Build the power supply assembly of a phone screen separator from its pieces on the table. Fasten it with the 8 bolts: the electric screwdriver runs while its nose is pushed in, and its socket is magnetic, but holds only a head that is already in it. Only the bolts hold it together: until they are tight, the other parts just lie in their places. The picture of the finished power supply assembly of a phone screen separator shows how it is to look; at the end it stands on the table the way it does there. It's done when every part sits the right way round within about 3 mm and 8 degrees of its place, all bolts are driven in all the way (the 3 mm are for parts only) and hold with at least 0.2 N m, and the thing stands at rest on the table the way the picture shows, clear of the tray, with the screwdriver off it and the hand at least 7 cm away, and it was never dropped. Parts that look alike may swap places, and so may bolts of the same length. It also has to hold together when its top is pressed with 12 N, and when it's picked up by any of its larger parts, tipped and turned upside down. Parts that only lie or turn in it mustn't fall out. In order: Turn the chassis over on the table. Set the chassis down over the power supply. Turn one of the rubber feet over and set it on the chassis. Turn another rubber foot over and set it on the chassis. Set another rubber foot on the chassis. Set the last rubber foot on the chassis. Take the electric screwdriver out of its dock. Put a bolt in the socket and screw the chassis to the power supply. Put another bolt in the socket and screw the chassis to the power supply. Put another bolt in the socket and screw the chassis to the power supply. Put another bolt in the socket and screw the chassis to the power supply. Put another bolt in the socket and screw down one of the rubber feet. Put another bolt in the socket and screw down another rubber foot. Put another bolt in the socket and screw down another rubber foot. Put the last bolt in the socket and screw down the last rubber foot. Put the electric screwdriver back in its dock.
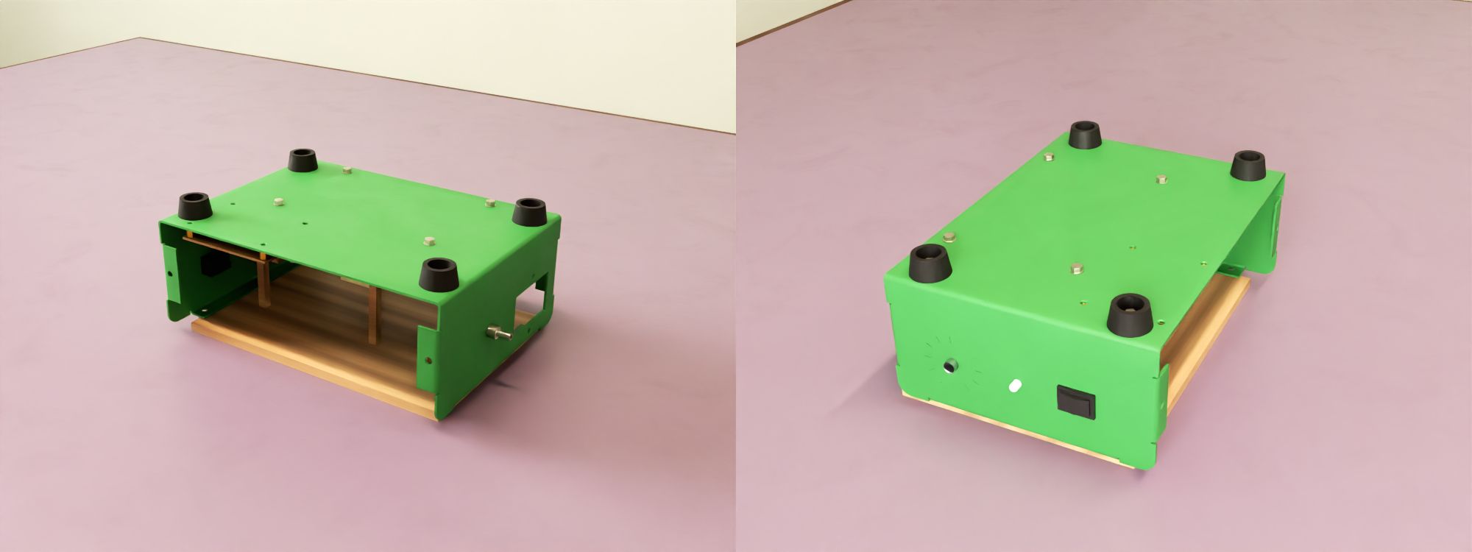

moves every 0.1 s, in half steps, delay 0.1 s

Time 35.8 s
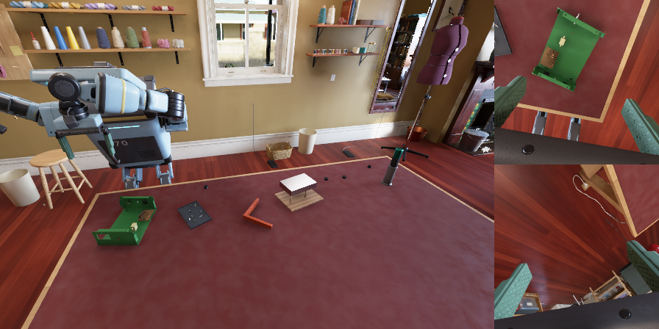C530 R278592398522579443593465487110e213550485 L372585410500600500403500477110e428556457

R509468450458498478500e478546505
R513462454456492478500e480546504
R521454463454486479500e480550502
R530448472452480483500e482552496
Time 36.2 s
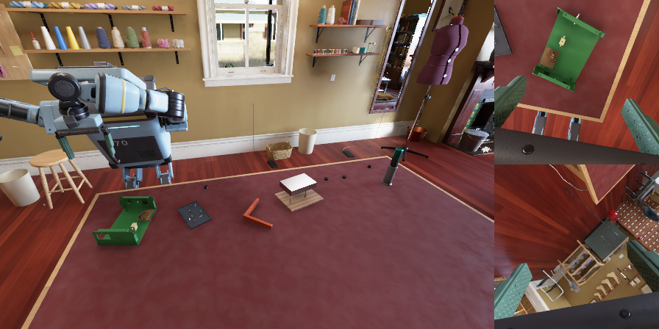C530 R281583387538548421584446508110e207562487 L372585411500600500403500477110e428556457

R538446481451478486500e486554492
R544446492451474486500
R552448508451468486500e491556484
R561448524452464488500
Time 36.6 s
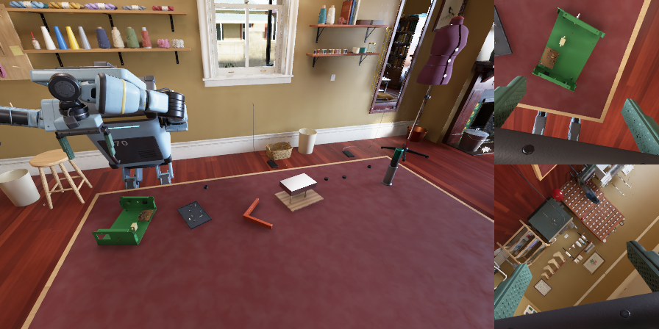C530 R289573385556517419574446540110e205571485 L372585411500600500403500477110e428556457

R569456538452462492500
R574464551453460494500
R577470565454456496500
R579480582454450500500
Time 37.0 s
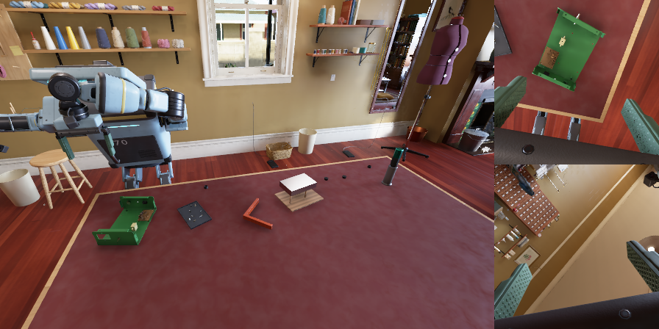C530 R307563397581484443550467580110e205585478 L372585410500600500403500477110e428556457

R579494594454448503500
R577508602455448506500
R571522609456446511500
R564536613457446517500
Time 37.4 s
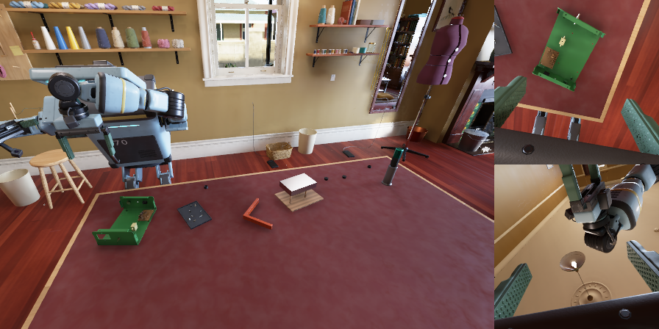C530 R322563416595475480519495598110e208591471 L372585411500600500403500477110e428556457

R556552613459446520500
R546564612458446523500
R535574602459448525500
R524586594459450529500
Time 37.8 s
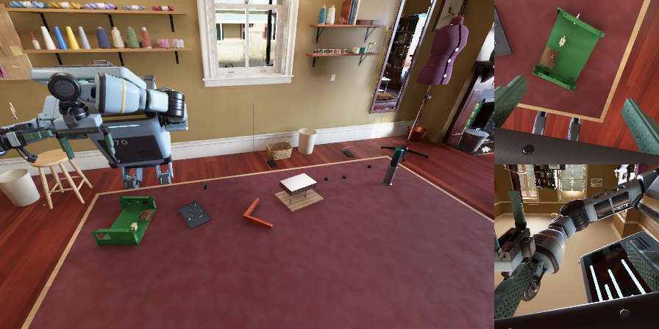C530 R334577443595495531472530591110e215599459 L372585411500600500403500477110e428556457

R513594582459454534500
R504596569458456535500
R495596553458458537500
R486596537458462537500e533492457
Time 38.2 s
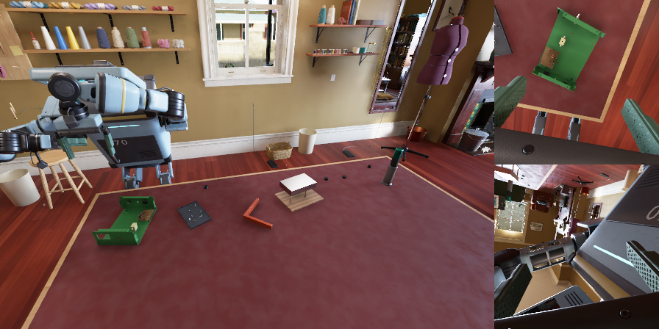C530 R336596458579527555439542567110e220600452 L372585411500600500403500477110e428556457

R480592522458466537500
R476586511458470537500
R475578496460474536500
R472570486460476536500e533482468
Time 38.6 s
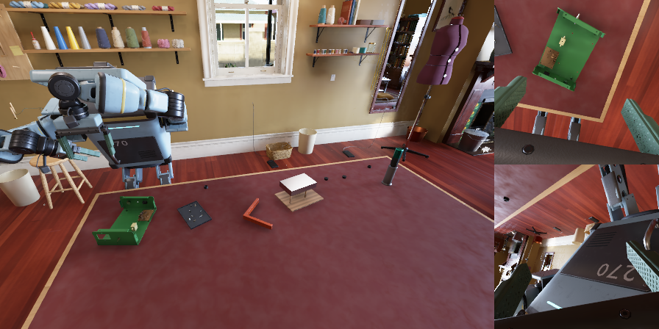C530 R331618462549567556413536533110e229599441 L372584411500600500403500477110e428556457

R471560477461480533500
R473550472464482529500
R474540466464484526500
R478532464466486526500
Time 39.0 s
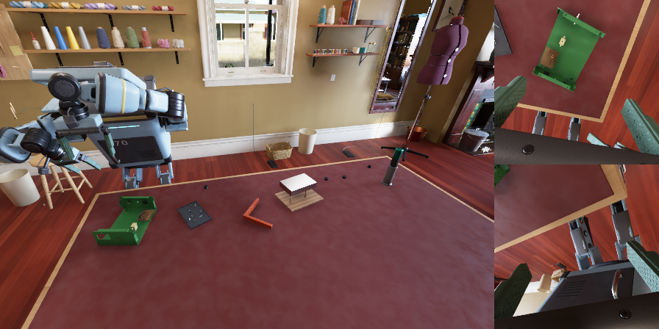C530 R325629456526587542404523513110e234596437 L372585411500600500403500477110e428556457

R481524465470488521500
R483518466474490519500e519480485
R484512468476492518500
R488508470478494514500
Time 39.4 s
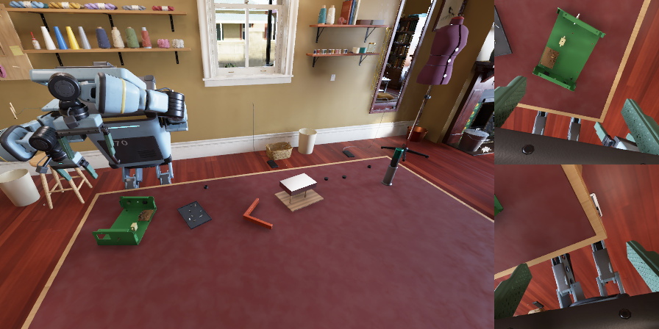C530 R321634448507598521400507500110e241591432 L372585411500600500403500477110e428556457

R491506475482494512500
R491504480485496510500
R494502485489498506500
R495500491493498504500
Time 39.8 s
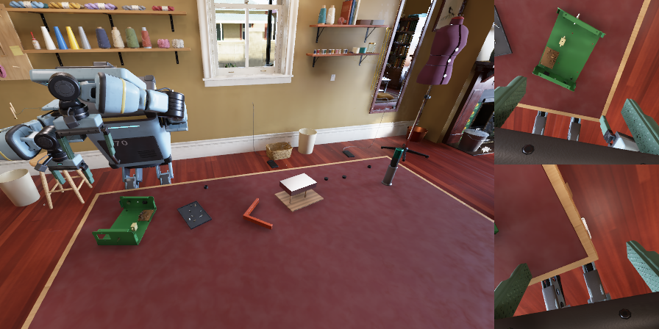C530 R319635443500600509400500497110e243590431 L372585411500600500403500477110e428556457

R498500496
hold
hold
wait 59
R504500500500500500460 L502504499500500500460
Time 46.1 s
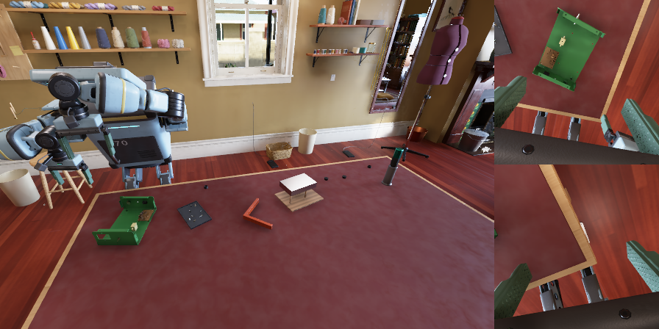C530 R319635443498600508400499496110e243590430 L372585411500600500403500477110e428556457

R514500501497500499460 L506514494502502499460e506496503
R530502501497500499460 L514530488503504501460e510492506
R554502502496500500460 L522548479504506500460e512498505
R572502502494502501460 L530566472507508501460
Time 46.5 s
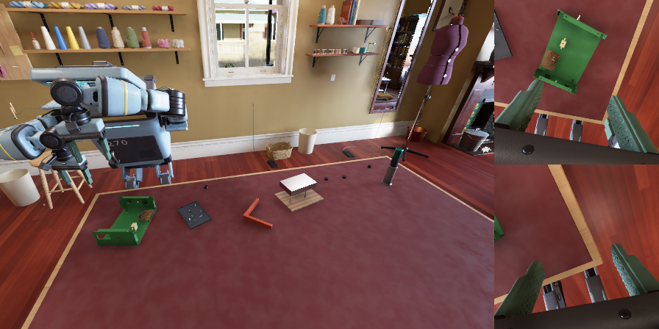C530 R323635443499600507400499496070e247589428 L374590409500600501402501479067e429555458

R587500500493502499460 L538578465507510501460
R595502502492502498460 L543592462507510501460
R598502501490500499466 L542594461507512501469
R598502501490500499500 L542594461507512501500
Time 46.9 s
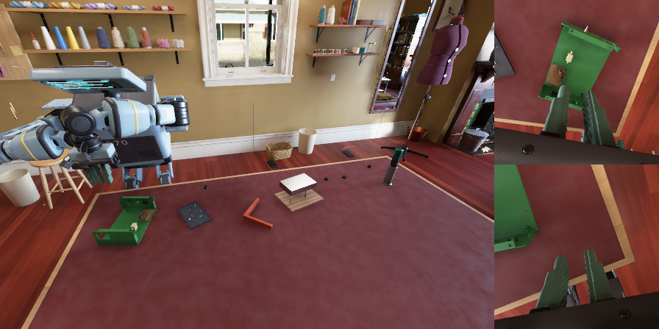C530 R346635443499600500400499498005e273589420 L384610400500600508401501488002e432567455

R598500501490502499500 L542594463507512501500
R598500501490502499500e600484500 L540590464507510501500
R599500498492502498500 L534578467505510502500e485540490
R598502496492502498500 L527562474505508502500
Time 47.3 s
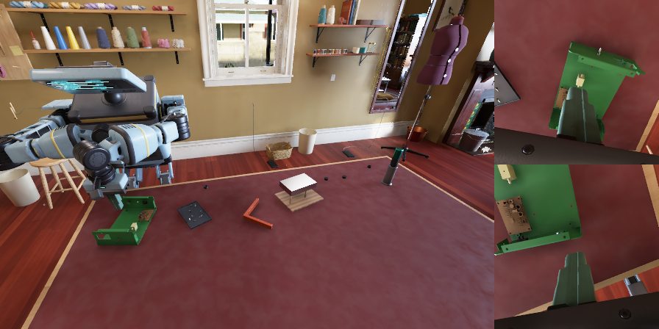C530 R365636443499600494400499499000e290587420 L392628393500599514400501495000e431576452

R599502498490502499500 L519540480503506501500
R594502501492500498500 L509528488
R587498500492500498500 L505508493
R571498500492500498500
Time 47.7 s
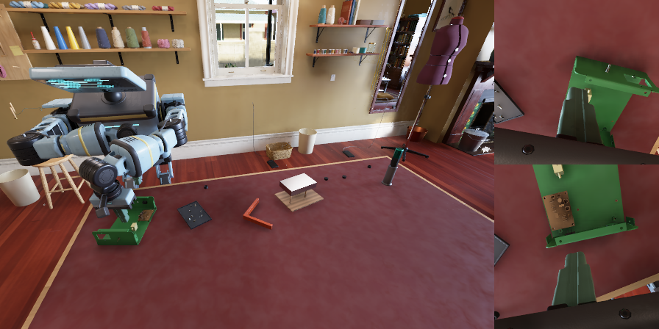C530 R388636443499599487400499500000e315584425 L395636389500599516400500499000e427581451

R548498501
R525498500
R509500500499502498500
hold
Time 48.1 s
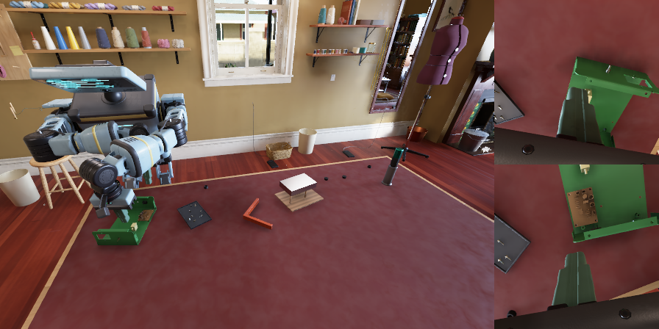C530 R395636443500599485400500500000e321584428 L395636389500599515400500499000e427581451

R500500500
hold
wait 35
R500502500 L500504500
R501510502504500500500 L499510498496500500500
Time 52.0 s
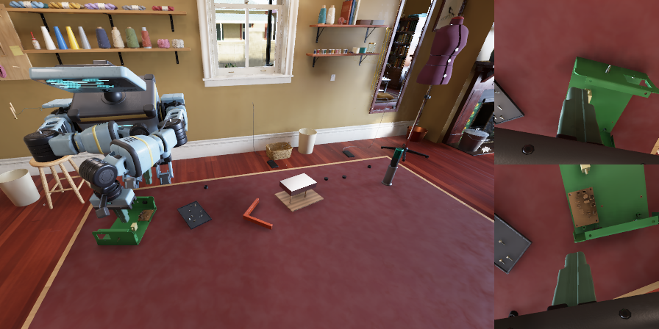C530 R395636443500599484400501501000e321584428 L395636389500599515400500499000e427581451

R502522504509500500500 L500520496491500500500
R501538506516500500500 L502534492484500500500
R502550508521500500500 L501546490481500499500
R504556507521500500500 L501552493480500502500
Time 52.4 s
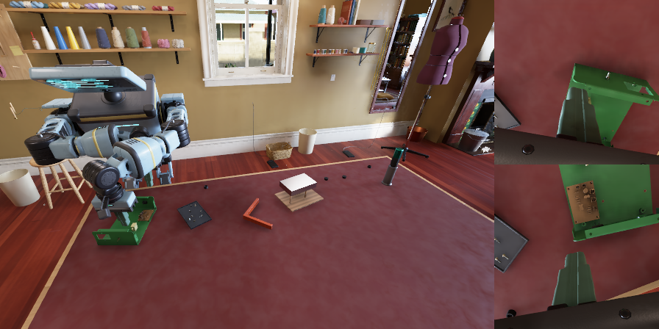C530 R395642444500600493400500501000e321590428 L395642388501600507400501499000e432584452

R503554505516500500500 L500552496482500501500
R501546502511500499500 L502544499488500500500
R499534498506500499500 L498534501493500499500
R498522496 L498524501
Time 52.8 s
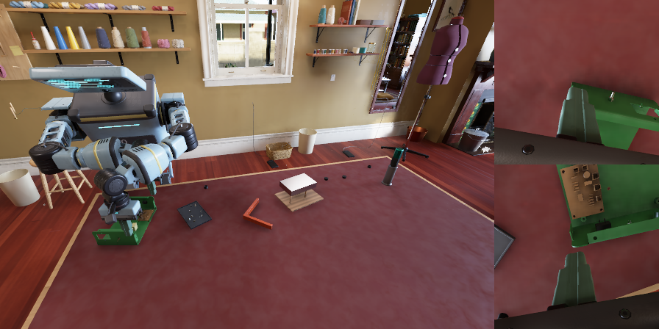C530 R396652445500600504400500501000e320596428 L396651387501600496400501499000e437588454

R499512498 L498514501498500501500
L500504500
hold
R500500500
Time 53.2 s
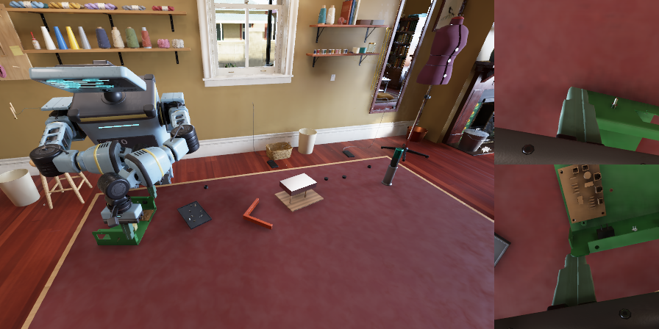C530 R396655445500600505400500501000e320598428 L395655387500600494400500499000e437589454

hold
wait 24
R501500497 L499500503
R501500493 L499500507
R500500488 L501500511
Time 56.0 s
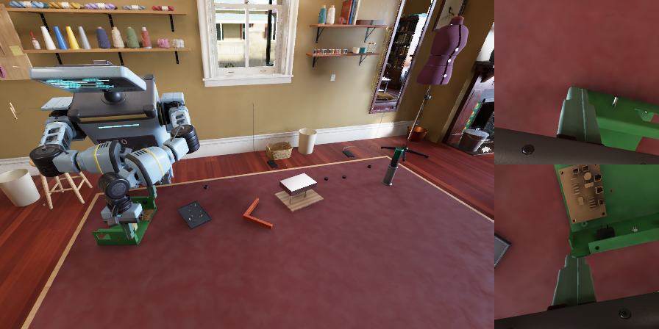C530 R396655444500600505400500501000e320598428 L395654388500600494400500499000e438589454

R498500485500500500500 L502500512
R499500482 L501502513
L499502514
hold
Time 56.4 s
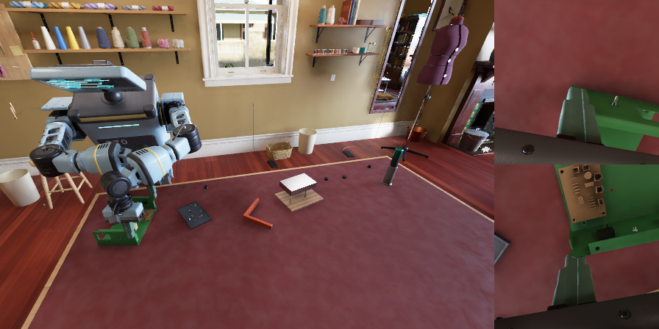C530 R396655444500600507400500500000e319599428 L396654388500600492400500498000e440589455

hold
L498502513
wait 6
Le503516501
hold
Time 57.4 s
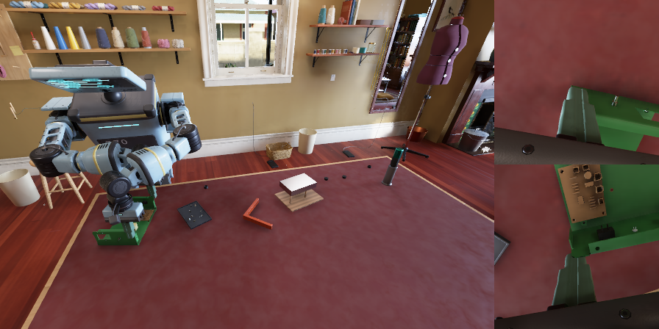C530 R396655444500600507400500500000e319599428 L396654388500600492400500498000e440590455

hold
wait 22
R499498482 L498498513
R497492481 L498494513
R495484482 L498486513
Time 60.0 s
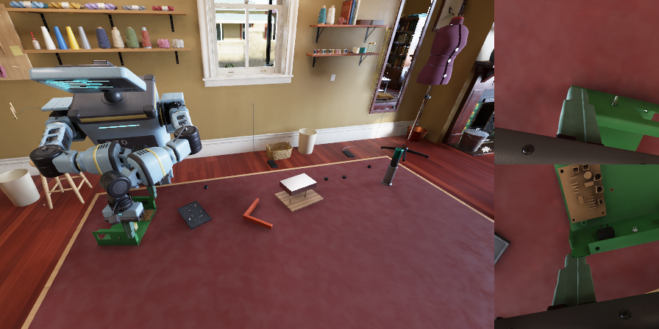C530 R396654444500600507400500500000e319599428 L396654388500600492400500498000e440591455

R493476483496500500500 L499478514504498500500
R486474487496494500500 L501476518504494500500
R476478493496486500500 L505482525505486502500
R465488499496478500500 L506490531505478502500
